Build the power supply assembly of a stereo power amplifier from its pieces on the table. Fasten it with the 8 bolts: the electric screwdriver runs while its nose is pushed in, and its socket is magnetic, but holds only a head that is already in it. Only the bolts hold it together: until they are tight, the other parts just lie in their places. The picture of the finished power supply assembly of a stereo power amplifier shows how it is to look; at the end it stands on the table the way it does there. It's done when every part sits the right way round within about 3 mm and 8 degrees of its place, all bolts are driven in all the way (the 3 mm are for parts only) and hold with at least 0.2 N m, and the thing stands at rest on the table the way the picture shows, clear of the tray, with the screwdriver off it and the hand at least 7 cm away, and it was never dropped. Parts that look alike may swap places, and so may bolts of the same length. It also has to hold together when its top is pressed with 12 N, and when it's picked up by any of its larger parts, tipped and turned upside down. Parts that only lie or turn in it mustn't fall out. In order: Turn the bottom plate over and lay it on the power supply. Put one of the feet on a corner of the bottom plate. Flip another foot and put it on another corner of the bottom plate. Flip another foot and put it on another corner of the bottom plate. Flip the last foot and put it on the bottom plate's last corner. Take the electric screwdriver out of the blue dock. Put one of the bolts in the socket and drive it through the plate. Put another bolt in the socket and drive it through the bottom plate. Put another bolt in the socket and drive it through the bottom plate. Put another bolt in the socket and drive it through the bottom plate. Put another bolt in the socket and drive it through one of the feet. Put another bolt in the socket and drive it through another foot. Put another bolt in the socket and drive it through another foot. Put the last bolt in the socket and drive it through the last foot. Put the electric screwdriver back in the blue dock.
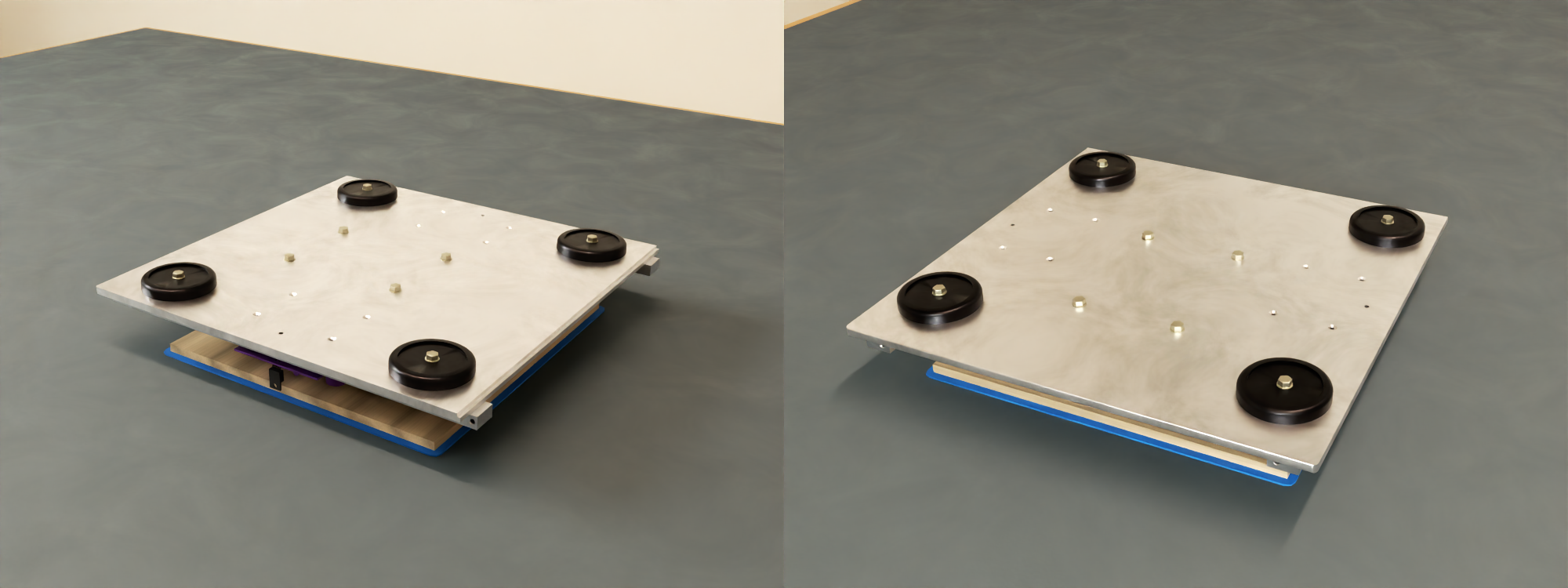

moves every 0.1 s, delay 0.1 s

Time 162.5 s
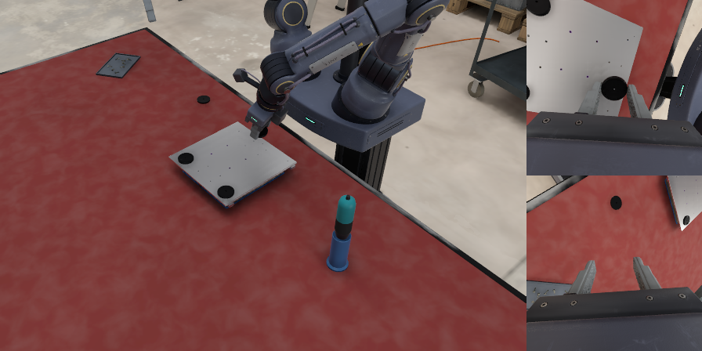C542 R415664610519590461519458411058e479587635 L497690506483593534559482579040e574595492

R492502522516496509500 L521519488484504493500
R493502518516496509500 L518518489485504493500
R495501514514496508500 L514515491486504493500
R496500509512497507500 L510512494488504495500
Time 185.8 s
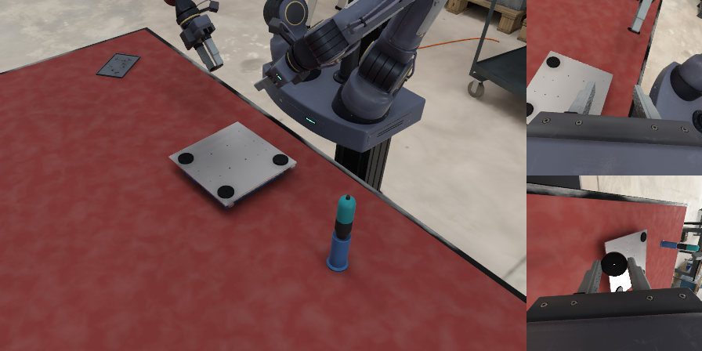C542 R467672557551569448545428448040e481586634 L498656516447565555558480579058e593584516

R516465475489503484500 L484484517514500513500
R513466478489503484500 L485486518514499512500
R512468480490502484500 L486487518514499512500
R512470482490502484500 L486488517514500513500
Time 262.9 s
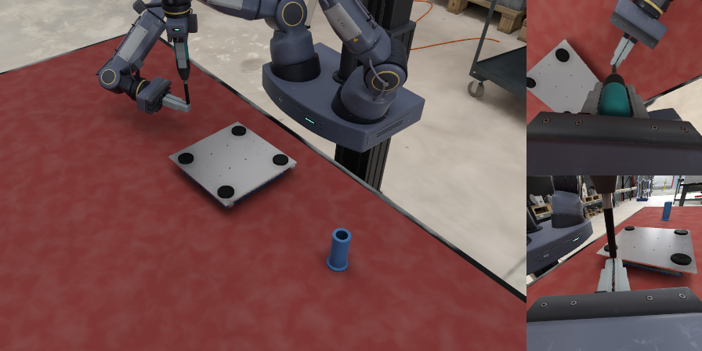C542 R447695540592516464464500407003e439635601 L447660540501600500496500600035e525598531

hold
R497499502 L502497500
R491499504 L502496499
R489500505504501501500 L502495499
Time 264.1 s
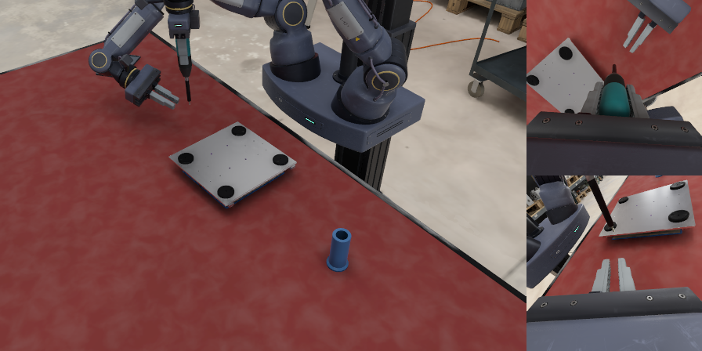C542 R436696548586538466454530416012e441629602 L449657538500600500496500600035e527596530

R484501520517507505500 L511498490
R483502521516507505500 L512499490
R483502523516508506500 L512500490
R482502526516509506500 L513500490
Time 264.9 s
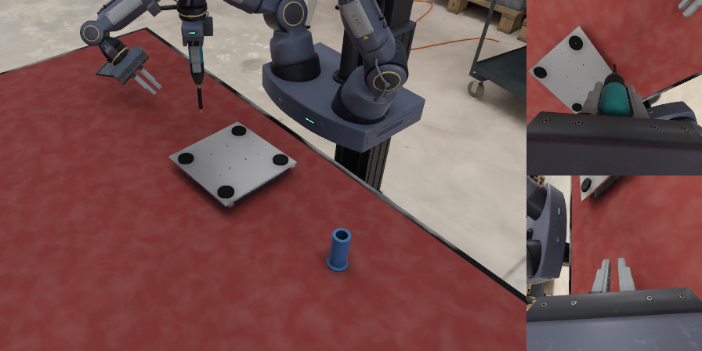C542 R420699569571565472431554452012e444621605 L458658530500600500496500600035e536591525

R481500530513510506500 L512502490
R480501532513511506500 L513502490
R479502533513512507503 L513501489
R480503530512512507495 L512502489
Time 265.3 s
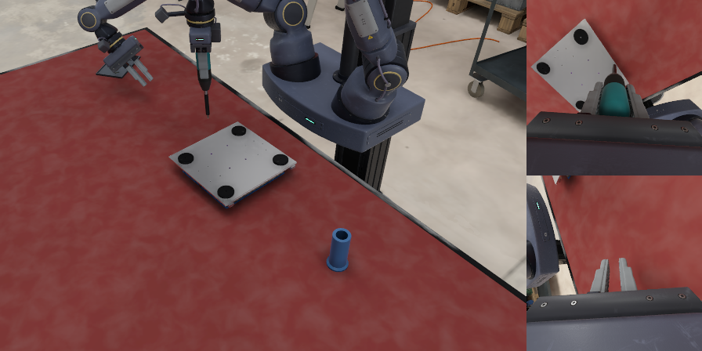C542 R410700582560577477420555476015e445619608 L463659525500600500496500600035e541590522

R480503530512513507500 L513504488
R480503528512513507500 L513504490
R482502528511513507505 L512503491
R482503528511513508500 L511505491
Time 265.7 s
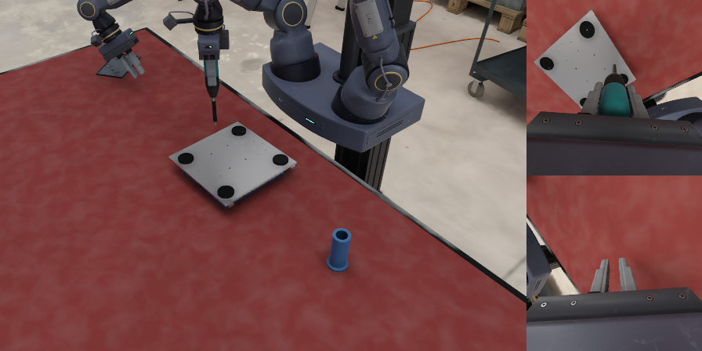C542 R401701595547586481413549502015e445618610 L467661521500600500496500600035e545588520

R481503528510513508500 L510506491
R481503526509514508500 L509506492
R482504526509514508500 L509506493
R484505523509514508500 L508506494
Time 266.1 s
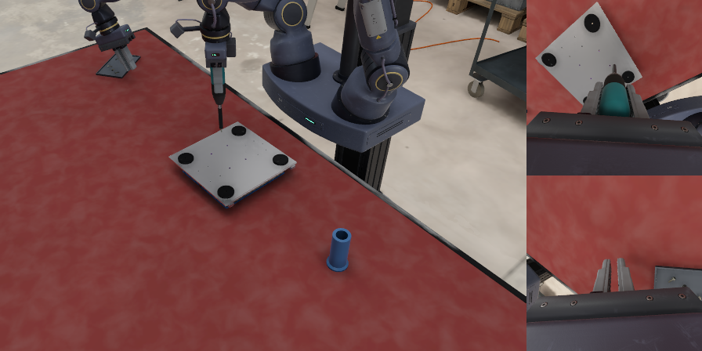C542 R392703608534593486411536527010e445618612 L471665517500600500496500600035e548587518

R485505521508515509500 L506506495
R486505519507515509500 L505506497
R487505518507515509500 L505506498
R488506516507515510500 L504506498
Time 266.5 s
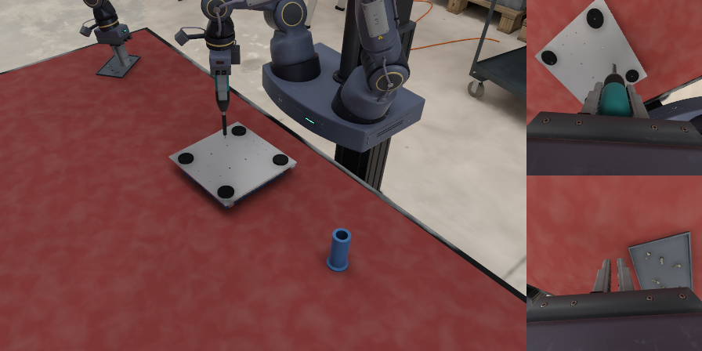C542 R385706617520598492416521550010e445617613 L474668515500600500496500600035e549587517

R489506513506514510500 L503505498
R491506512505513509500 L503504499
R494506510504512508500 L502503499
R496506507502508506500 L501502499
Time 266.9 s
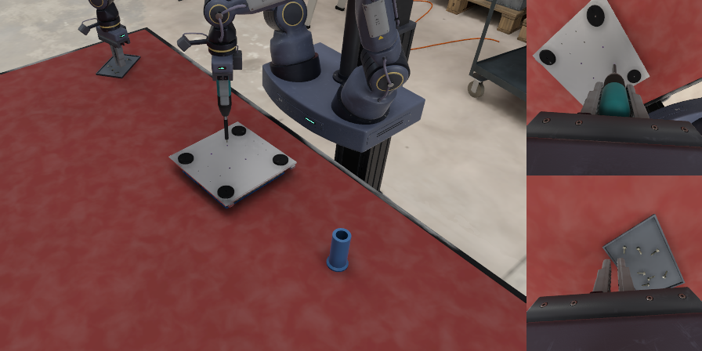C542 R380709623505600498428505569010e446616611 L475671514500600500496500600035e549587517

R498509505501504503500 L501501499
R500507503 L502500500
R501503501
hold
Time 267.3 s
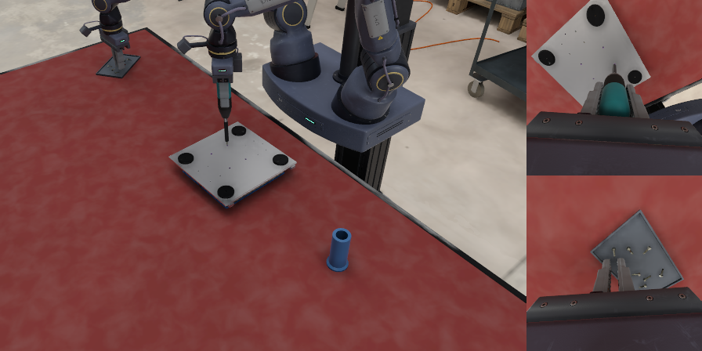C542 R378713626500600500433500575010e446616611 L475672514500600500496500600035e549588517

L501498500
hold
hold
hold
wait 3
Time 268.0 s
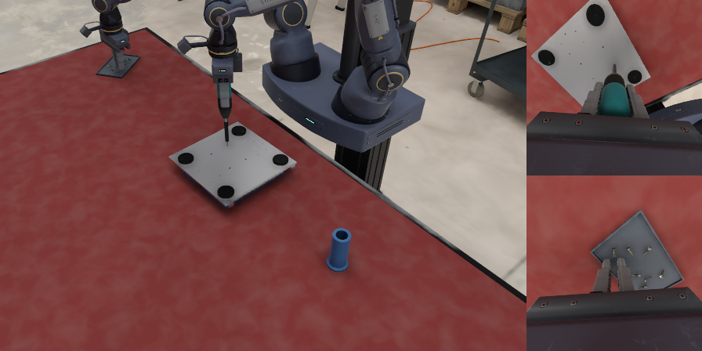C542 R378713626500600500433500574010e446617611 L475672514500600500496500600035e549588517

hold
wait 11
L501499500
L501500501
L501501501
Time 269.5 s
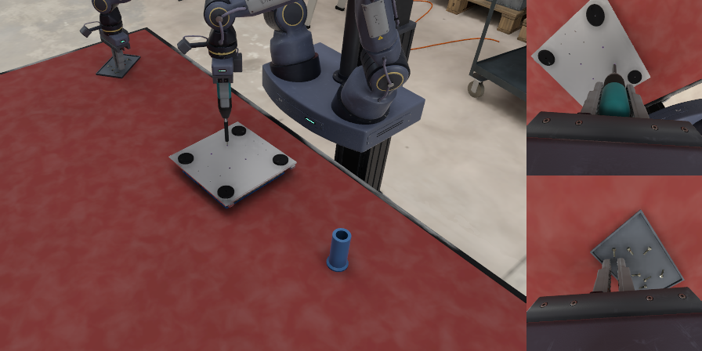C542 R378713626500600500433500574010e446617611 L474672514500600500496500600035e549588517

L501501500
L502501500
L503500500
hold
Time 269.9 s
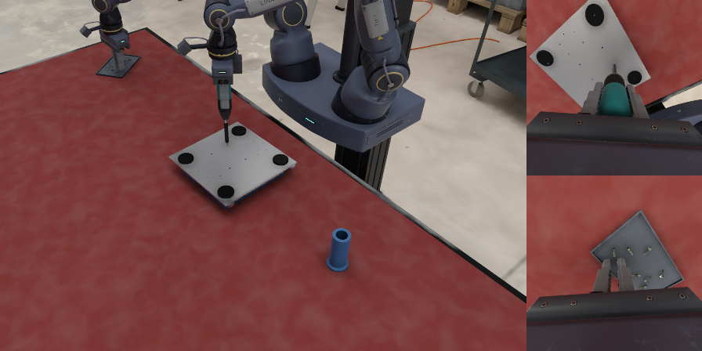C542 R378713626500600500433500574010e446617611 L475673514500600500496500600035e549588517

L501498501
L500498500
L500498498
L501499498
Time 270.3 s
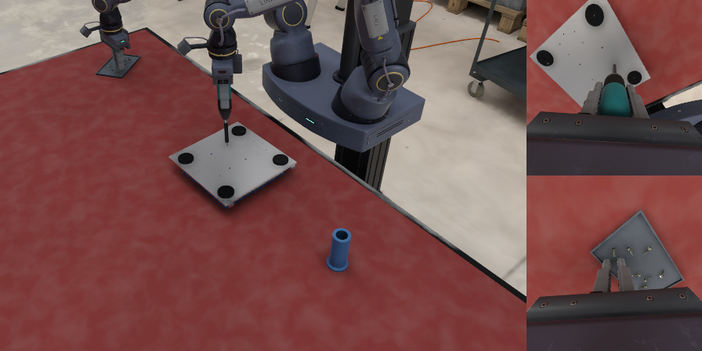C542 R378713626500600500433500574010e446617611 L474673514500600500496500600035e549588517

L502499500
L502499501
hold
L501499500
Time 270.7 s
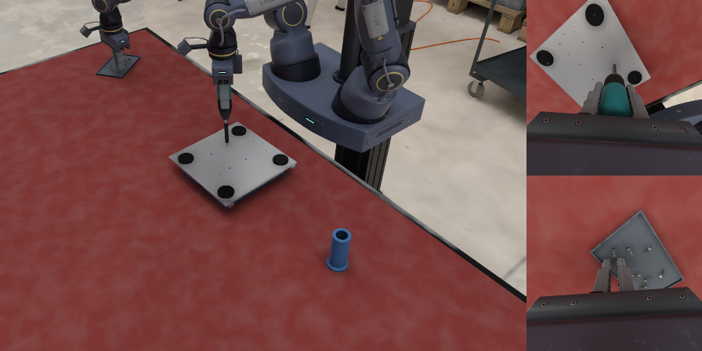C542 R378713626500600500433500574010e446617611 L474673514500600500496500600035e549588517

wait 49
R500501499 L502499500
R497505498 L502501500
R497506498 L502501500
R498505499 L502501500
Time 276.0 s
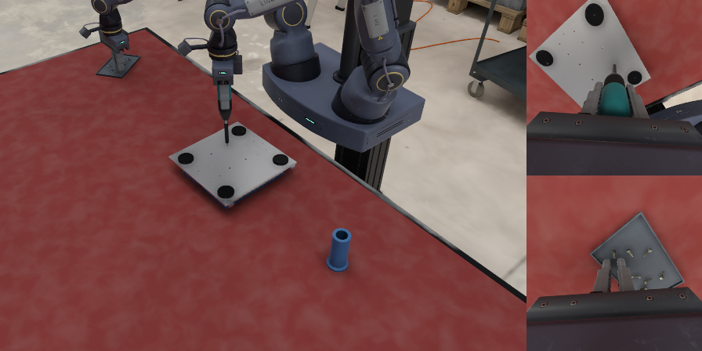C542 R377714626500600500433500574010e445618610 L475674514500600500496500600035e549588517

R500503500 L502501500
R502503500500500500490 L502501500
L501501500
L501502499
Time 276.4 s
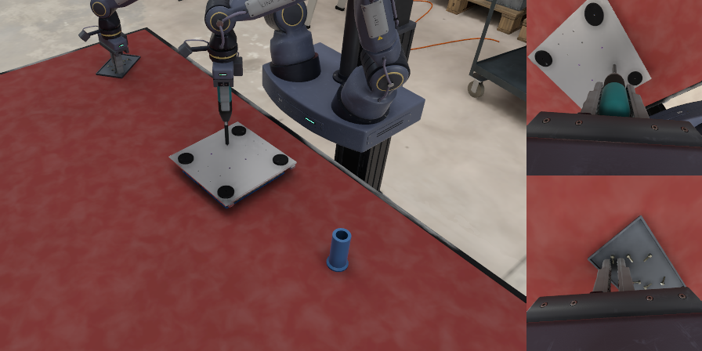C542 R377717625500600500433500574010e444619610 L475675514500600500496500600035e548588517

L501503499
L501504500
L501504500
hold
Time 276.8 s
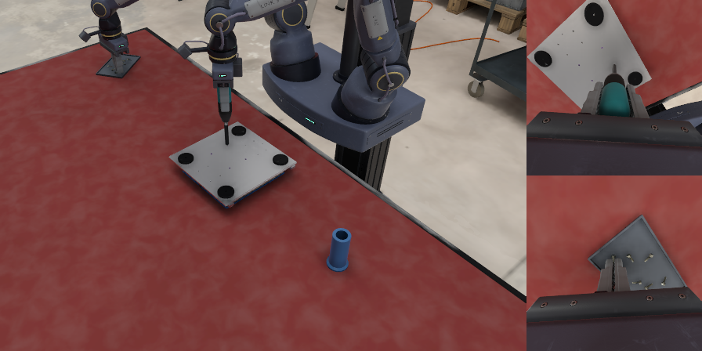C542 R377717625500600500433500574002e444619610 L474675514500600500496500600035e548588516

hold
hold
hold
hold
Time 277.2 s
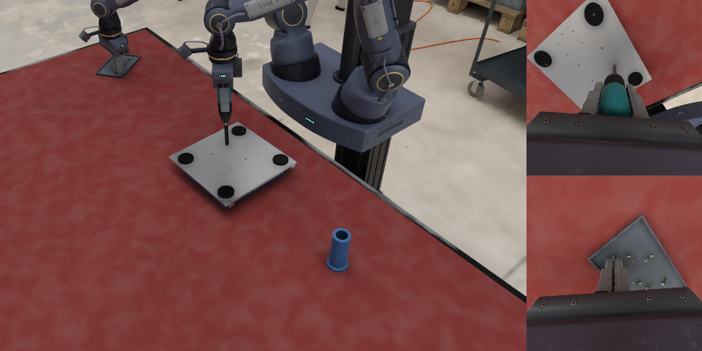C542 R377717625500600500433500574002e444620610 L474676514500600500496500600035e548588517

hold
hold
hold
hold
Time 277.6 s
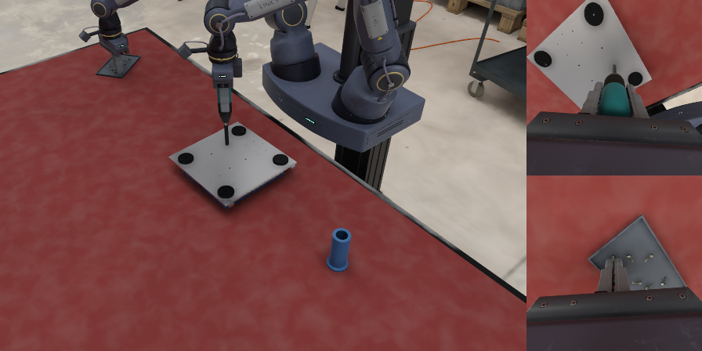C542 R377717625500600500433500574002e444620610 L474676514500600500496500600035e548588517

hold
hold
hold
hold
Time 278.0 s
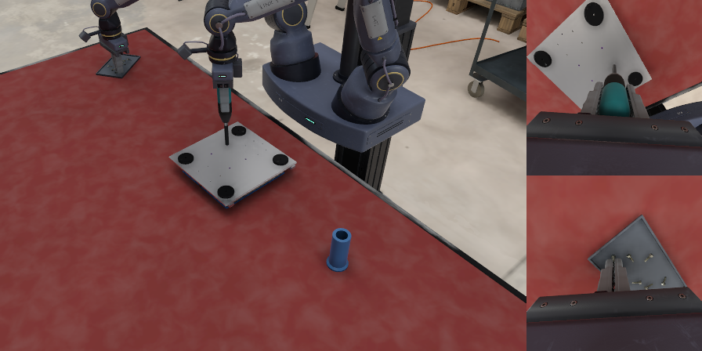C542 R377717625500600500433500574002e444620610 L474676514500600500496500600035e548588516

hold
hold
hold
hold
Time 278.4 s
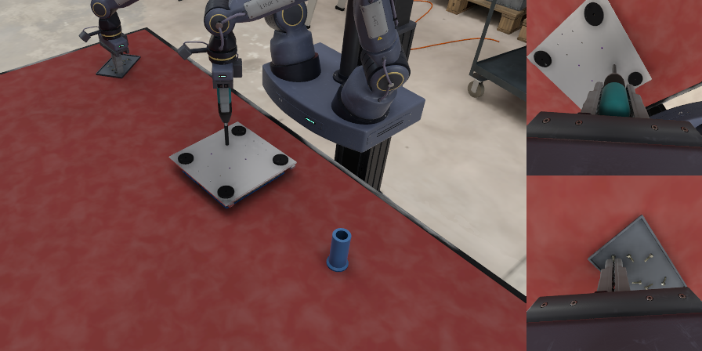C542 R377717625500600500433500574002e444620610 L474676514500600500496500600035e548588516

hold
hold
hold
R501498500
R501493500 L502503500
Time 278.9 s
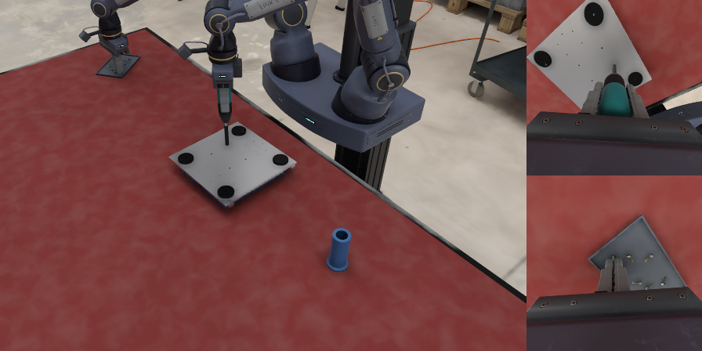C542 R377717625500600500433500574002e444620610 L474676514500600500496500600035e548588516

R501487500500499500500 L502504500
R502485499498497498500
R504487497496494496500
R507488494493491495500 L501503500
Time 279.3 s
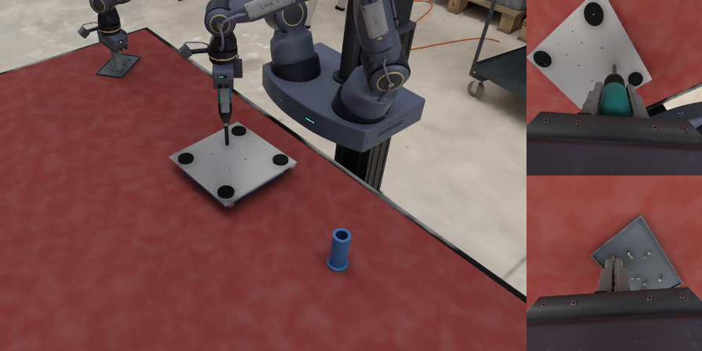C542 R377713625501600499432501573002e445618611 L475676514500600500496500600035e548588516

R510488489491488494500 L501504500
R512489485490487494500
R514491482490487494500
R517492480489487494500
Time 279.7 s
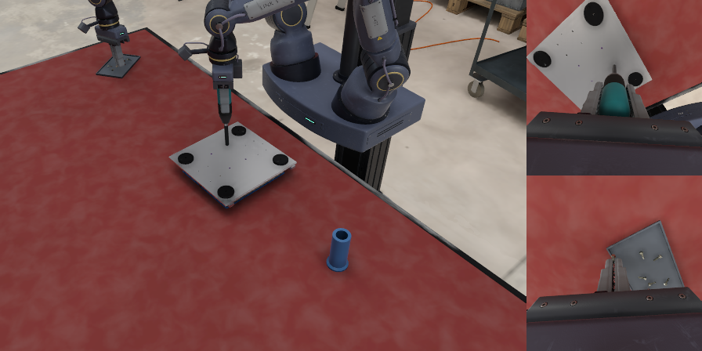C542 R381708621511599488421516559002e445617615 L474676514500600500496500600035e547588516

R520492477488487494500
R522492474488487495500
R524491472488488495500e504494498 L501504500
R525491471488488496500
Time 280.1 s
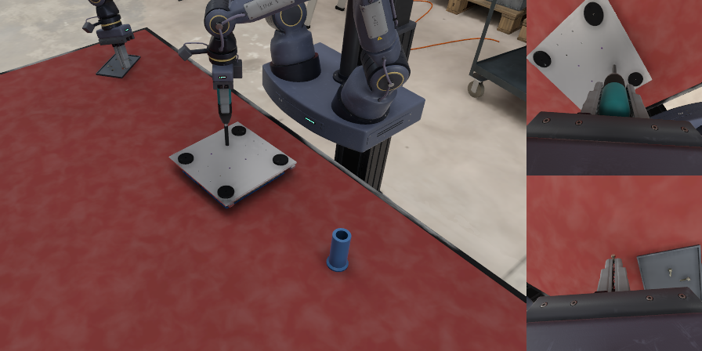C542 R389705611523594474413531539002e446615618 L474676514500600500496500600035e547588516

R526493471488488496500
R527495469487488496500
R527496467486488497500 L502503500
R528496465486489497500
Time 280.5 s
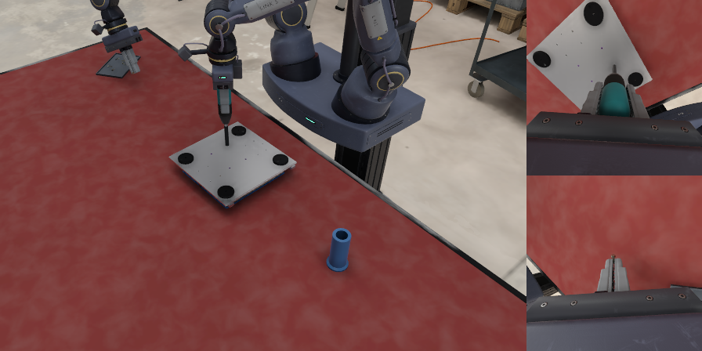C542 R400702598534586463410542515002e448612617 L474677514500600500496500600035e547588516

R529496465486490498500
R529494465485490498500
R528493467485490498500 L501504500
R530493468485490499500
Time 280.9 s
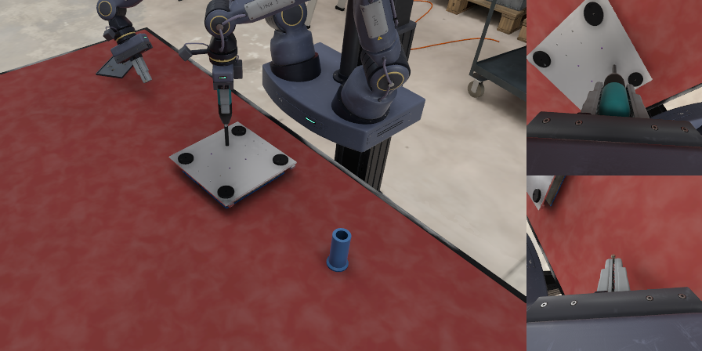C542 R412701582544575451411545491002e449610618 L475677514500600500496500600035e547588516

R531495468485491499500
R529497468484492499500
R527498469484492500500
R526497470484492500500
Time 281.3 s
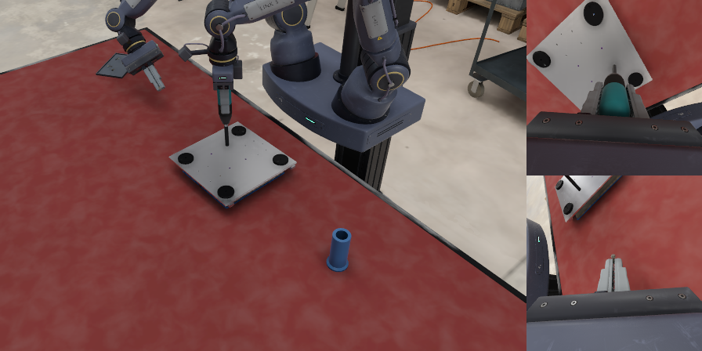C542 R424699568552562442415542468002e450610618 L474677514500600500496500600035e547588516

R526496470484493500500
R524496471483494501500
R522496473483494501500
R521496475483494501500
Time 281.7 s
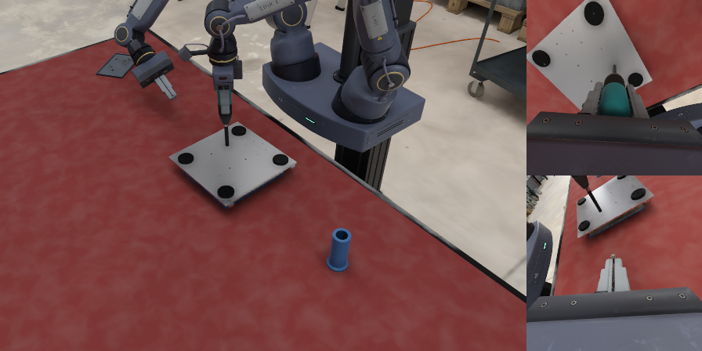C542 R435697555559547434419531450002e448612618 L474677514500600500495500600035e547588516

R519496477483495501500
R517497480483496501500
R514497483483496501500
R511496487485497502500
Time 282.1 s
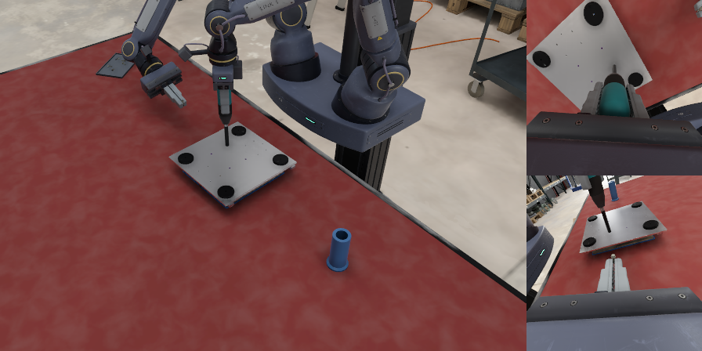C542 R443696545564530429423515437002e444617617 L474677514500600500495500600035e547588516

R508496491487498502500
R507496493492499501500
R505496495495499500500
R503497497
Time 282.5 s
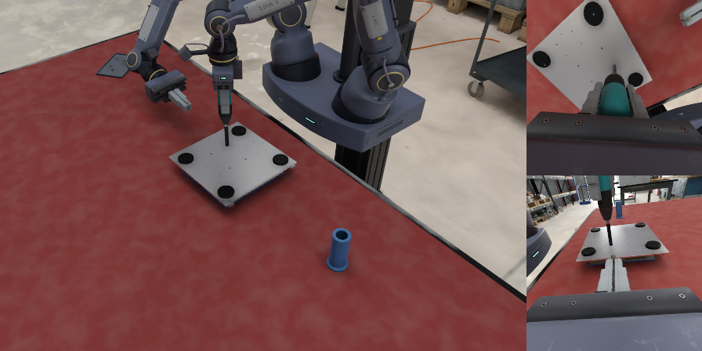C542 R447695540566518427425501433002e442622617 L474677514500600500495500600035e547588516

hold
hold
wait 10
L501501499
L502499499
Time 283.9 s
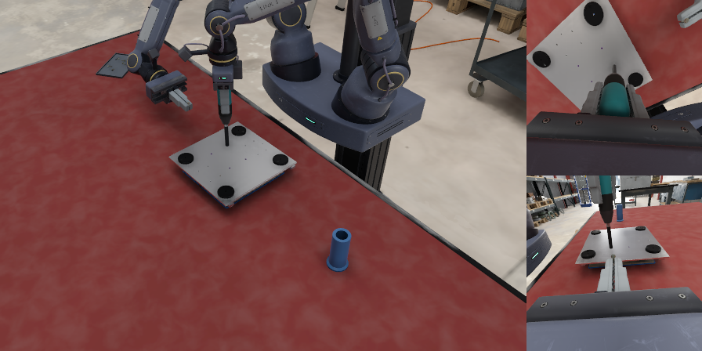C542 R447694539566516427426500433002e441622617 L474677514500600500496500600035e547588516

L502496500
L501493501500500500500
L498483504
L493472509
